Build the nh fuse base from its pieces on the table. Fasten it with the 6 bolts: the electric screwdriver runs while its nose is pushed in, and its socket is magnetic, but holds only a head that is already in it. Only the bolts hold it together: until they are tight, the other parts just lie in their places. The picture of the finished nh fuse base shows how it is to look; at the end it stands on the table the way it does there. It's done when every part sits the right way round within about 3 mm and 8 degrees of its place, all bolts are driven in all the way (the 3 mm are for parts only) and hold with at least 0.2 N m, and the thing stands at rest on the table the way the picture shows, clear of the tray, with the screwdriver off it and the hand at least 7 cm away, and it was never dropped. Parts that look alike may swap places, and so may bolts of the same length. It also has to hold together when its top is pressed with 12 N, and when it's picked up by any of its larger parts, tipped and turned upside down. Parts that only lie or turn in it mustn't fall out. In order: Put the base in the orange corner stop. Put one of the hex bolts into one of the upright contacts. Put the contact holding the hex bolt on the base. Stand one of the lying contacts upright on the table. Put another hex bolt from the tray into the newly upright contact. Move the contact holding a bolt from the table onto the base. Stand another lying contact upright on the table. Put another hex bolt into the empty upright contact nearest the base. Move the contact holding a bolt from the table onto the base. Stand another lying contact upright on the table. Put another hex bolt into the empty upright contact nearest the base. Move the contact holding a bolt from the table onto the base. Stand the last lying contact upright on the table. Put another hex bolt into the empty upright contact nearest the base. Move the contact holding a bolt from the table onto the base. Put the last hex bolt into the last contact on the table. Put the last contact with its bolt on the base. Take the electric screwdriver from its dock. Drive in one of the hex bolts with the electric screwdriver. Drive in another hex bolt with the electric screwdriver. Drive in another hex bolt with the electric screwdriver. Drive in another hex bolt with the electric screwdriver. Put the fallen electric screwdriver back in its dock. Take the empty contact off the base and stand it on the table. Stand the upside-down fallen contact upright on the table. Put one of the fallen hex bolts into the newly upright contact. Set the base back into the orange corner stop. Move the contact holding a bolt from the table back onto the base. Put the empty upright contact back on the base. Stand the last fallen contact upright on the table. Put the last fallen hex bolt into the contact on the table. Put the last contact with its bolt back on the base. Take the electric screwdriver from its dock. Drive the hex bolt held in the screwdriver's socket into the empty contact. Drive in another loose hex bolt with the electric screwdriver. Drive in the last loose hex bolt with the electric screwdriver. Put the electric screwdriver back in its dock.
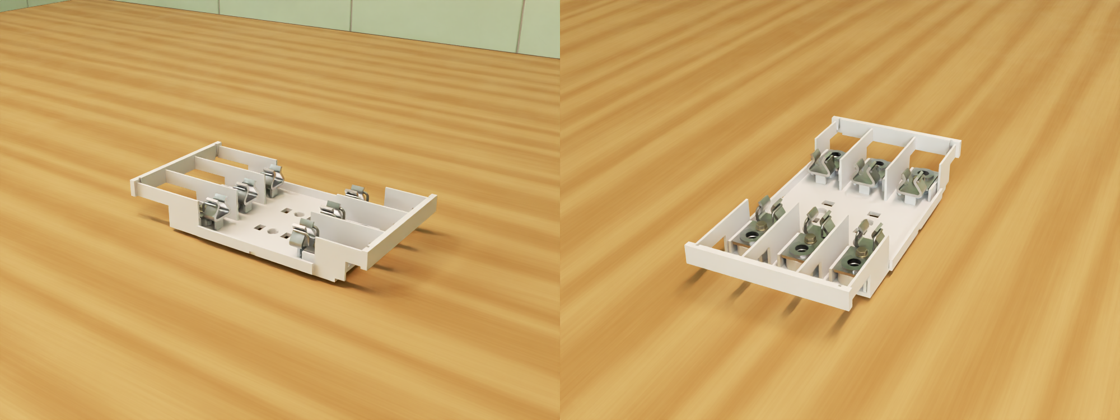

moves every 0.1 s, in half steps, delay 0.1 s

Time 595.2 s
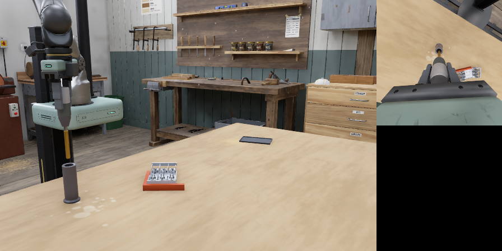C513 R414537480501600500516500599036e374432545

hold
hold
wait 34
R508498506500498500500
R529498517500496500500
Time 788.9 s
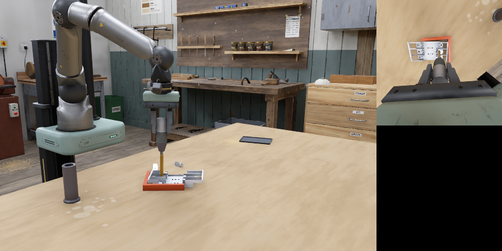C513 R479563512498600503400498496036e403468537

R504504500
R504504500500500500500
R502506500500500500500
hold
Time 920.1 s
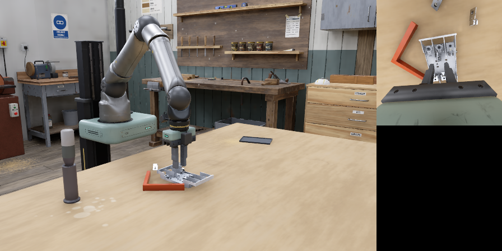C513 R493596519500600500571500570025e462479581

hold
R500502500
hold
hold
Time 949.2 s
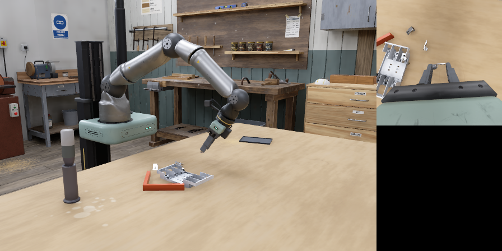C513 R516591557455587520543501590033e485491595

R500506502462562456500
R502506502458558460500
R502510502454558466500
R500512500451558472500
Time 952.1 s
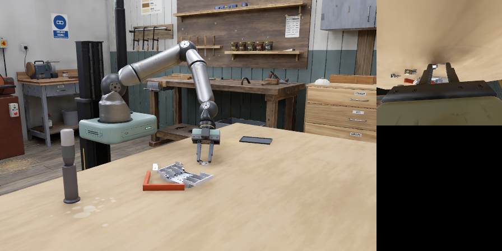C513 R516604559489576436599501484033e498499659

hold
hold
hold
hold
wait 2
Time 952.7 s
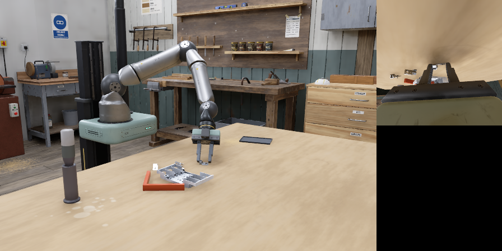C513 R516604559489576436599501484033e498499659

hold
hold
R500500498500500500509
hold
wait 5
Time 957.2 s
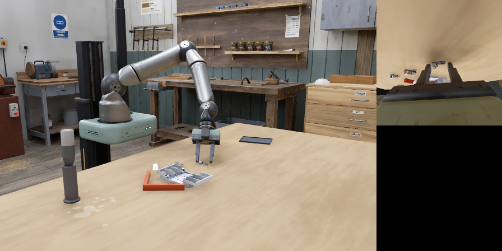C513 R516604559489576436599501484042e498499659

R500460498
R498444500
R496440502
R498458502
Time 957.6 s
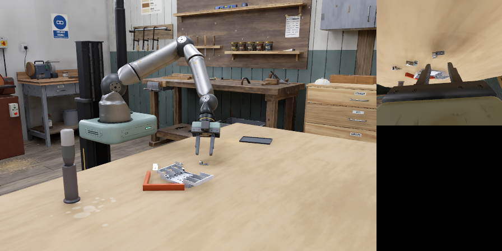C513 R515595559489576436599501484042e495494660

hold
hold
hold
hold
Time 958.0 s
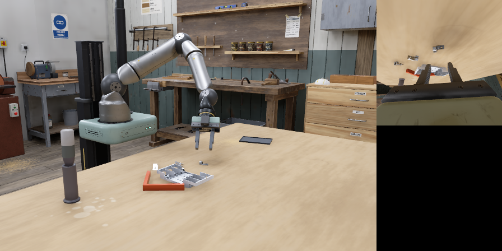C513 R515591559489576436599501484042e493490661

hold
B500498500
B500492500
B500481499
B500469499
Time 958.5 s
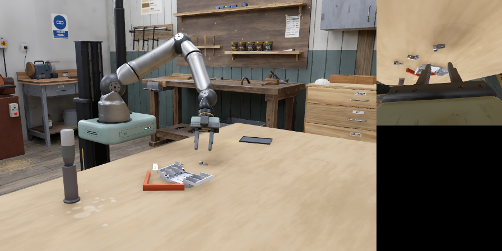C513 R514591557489576436599501484042e492491660

B499458499
B499449499
B500443499
B499439498
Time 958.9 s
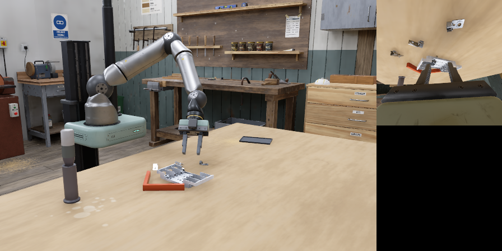C513 R501591541489576436599501484042e481491646

B499438498
B499438499
B499442499
B500447499
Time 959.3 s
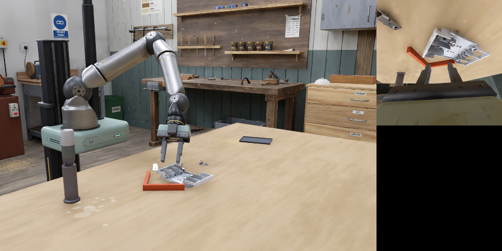C513 R483591519489576436599501483042e463490624

B500455499
B500464499
B500474499
B500486499
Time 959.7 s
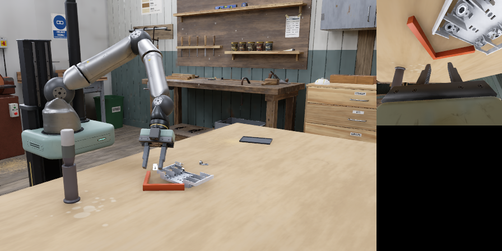C513 R471591504488576436599501483042e450490607

hold
hold
hold
hold
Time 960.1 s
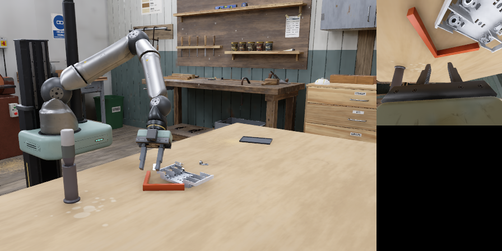C513 R470591502488576436599501483042e448490604

hold
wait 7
R500500500500500500497
R501502514502498500500
R504504538504496500497
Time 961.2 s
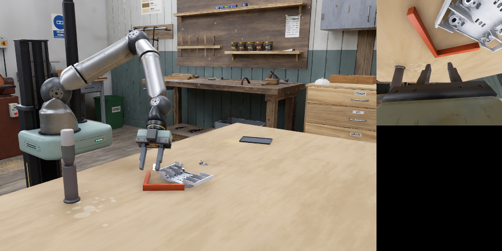C513 R469591502488576436599501483039e448490604

R503504560508492500500
R499506576510490498497
R496508586510488498500
R496506592512488499497
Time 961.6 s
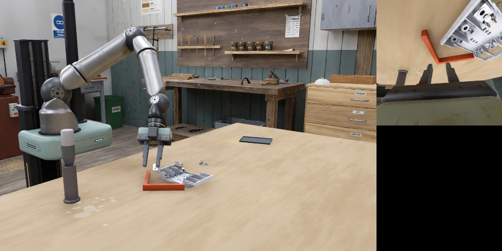C513 R470593517493580440599500490033e441484612

R498508594512488499500
R500512592512488499500
R500510590512488501500
R500508590512488501500
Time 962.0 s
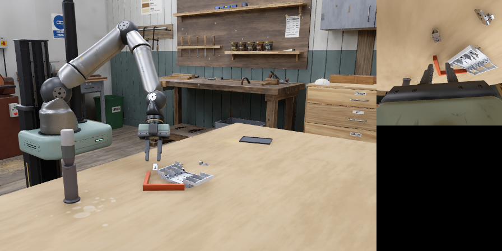C513 R469594535499584446600500498030e435479618

R502510580510490500500
R499514560508494500503
R500518536506496500500
R501520514
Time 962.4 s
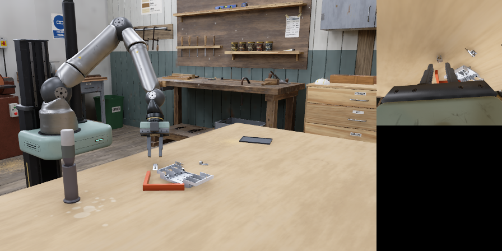C513 R469597552502588453600501506031e428476622

R500518502502500502497
R500512500
R500506500500500500500
R500504500
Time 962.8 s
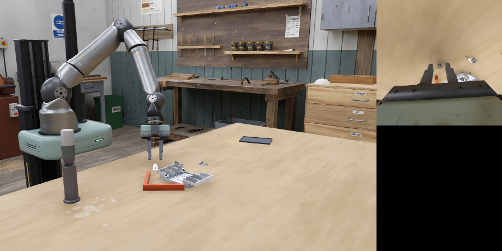C513 R469600554502589454600501506030e430477622

hold
hold
R500500500500500500503
hold
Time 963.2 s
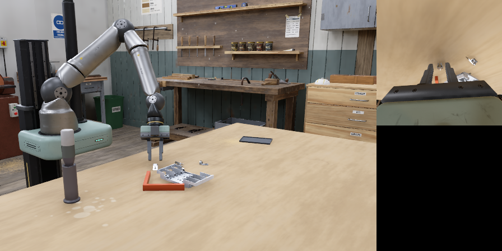C513 R469601554502589454600501506030e430478622

R500500500500500500497
hold
hold
hold
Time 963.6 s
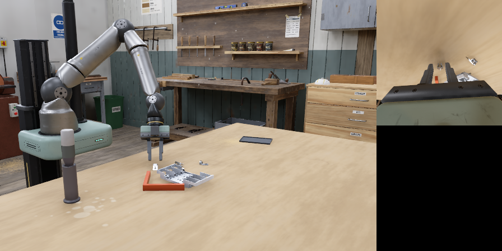C513 R469601554502589454600501506030e430478622

hold
hold
R500500500500500500503
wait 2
R500500500500500500497
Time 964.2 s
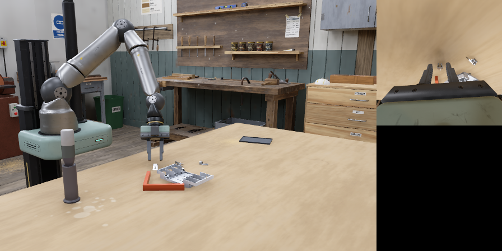C513 R469601554502589454600501506033e430478622

hold
hold
R502508496
R503520486
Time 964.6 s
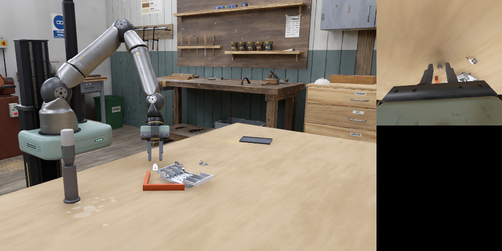C513 R469601554502589454600501506030e430478622

R503524482
R499514488500498500503
hold
R500500500500500500497
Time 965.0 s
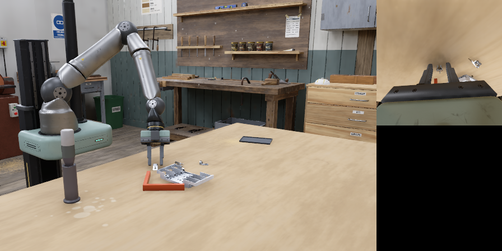C513 R469605551503589454600501507033e434480620

hold
hold
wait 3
R500500500500500500503
hold
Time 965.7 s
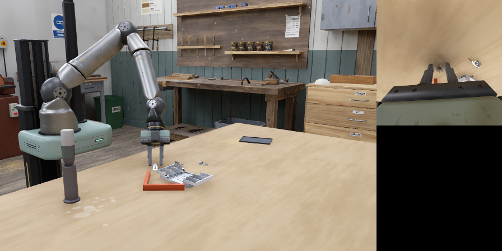C513 R469605551502589454600501507030e434480620

R500500500500500500497
hold
hold
hold
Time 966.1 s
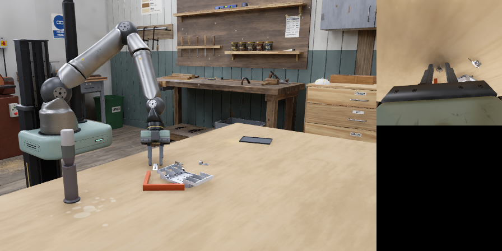C513 R470605551502589454600501507029e434480620

hold
hold
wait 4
R500500500500500500497
hold
